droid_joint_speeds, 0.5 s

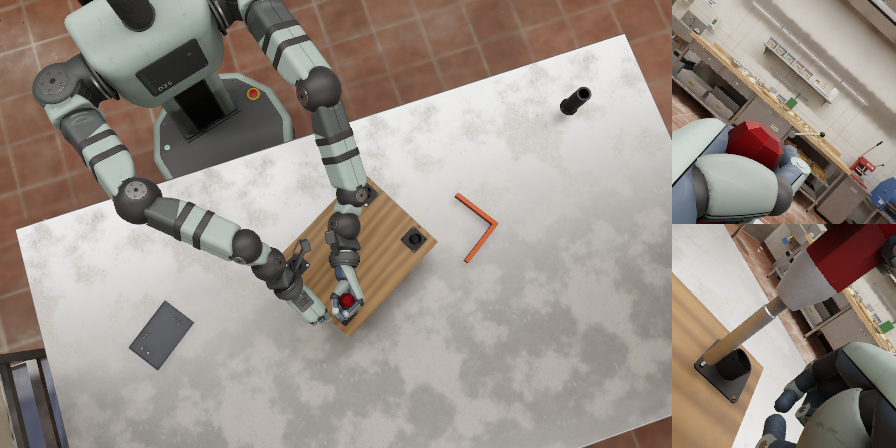R joints 100 2 71 45 43 11 -52, 734 -22 167, 23 3 -97, 96 14 23, 0, tips 15 31 90, 15 48 92, 5 36 62, -8 34 55. L joints 102 4 25 47 -34 23 51, 766 -9 306, 34 -94 10, -94 -34 -6, 0, tips 30 -55 85, 16 -29 60, 5 -28 60, -8 -25 56. Torso joints 668. Base. Camera 752 14 1418, -13 8 -99, 55 84 0

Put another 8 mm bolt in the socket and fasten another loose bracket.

[0.00, 0.00, 0.00, 0.00, 0.00, 0.00, 0.00, 1.00, 0.000, 0.000, 0.000, 0.000, 0.000, 0.000, 0.000, 0.000, 0.000, 0.000, 0.000, 0.000, -0.03, 0.00, -0.01, -0.02, -0.01, 0.00, 0.00, 1.00, 0.000, 0.000, 0.000, -0.001, -0.002, 0.000, 0.000, 0.000, 0.000, 0.000, 0.000, 0.000, 0.000, 0.000, 0.000, 0.000]
